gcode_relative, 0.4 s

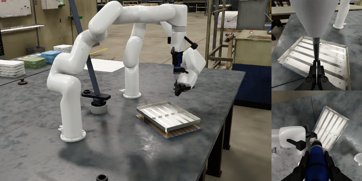R 454 100 1098, -2 0 -100, -17 -99 0, 38. L 458 126 909, -23 -85 -48, -97 26 0, 2. Camera 911 -1338 1432, -42 85 -32, 90 44 -1

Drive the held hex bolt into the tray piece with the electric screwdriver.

T1 G91 G1 X-1.0 Y-0.7 Z0.0 A0.1 B-0.1 C-32.3 S1.2
T2 G91 G1 X0.0 Y0.0 Z0.0 A0.0 B0.0 C0.0 S0.0
